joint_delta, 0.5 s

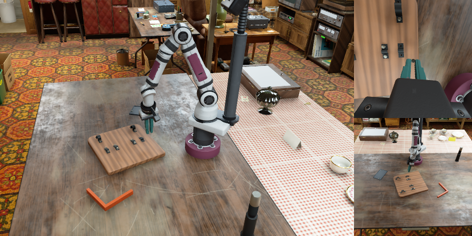R joints 52 19 139 -37 31 90, 115 -233 80, -18 -12 -98, -82 57 9, 8. Camera 1142 506 932, -74 -42 -52, -51 86 3

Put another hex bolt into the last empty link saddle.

R456571505233410794492
